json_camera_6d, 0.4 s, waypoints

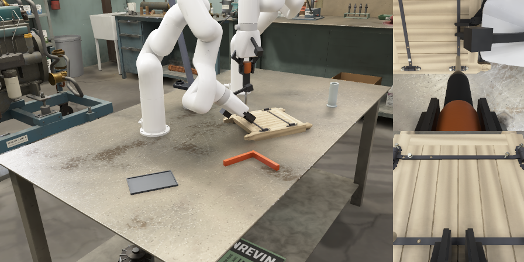R 214 -59 1485, 73 48 49, 35 36 -86, 14. L 204 -258 1472, 3 92 40, -94 16 -31, 37. Camera 596, -3 -92 -39
{"right": {"position": [0.214, -0.059, 1.485], "rotation": [0.591, -0.801, -0.095, 0.350, 0.361, -0.865], "gripper": 0.014}, "left": {"position": [0.204, -0.258, 1.472], "rotation": [0.348, 0.361, -0.865, -0.937, 0.163, -0.308], "gripper": 0.037}}

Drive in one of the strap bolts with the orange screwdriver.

{"right": {"position": [0.213, -0.054, 1.487], "rotation": [0.599, -0.795, -0.090, 0.350, 0.362, -0.864], "gripper": 0.014}, "left": {"position": [0.203, -0.259, 1.474], "rotation": [0.348, 0.361, -0.865, -0.937, 0.163, -0.308], "gripper": 0.000}}
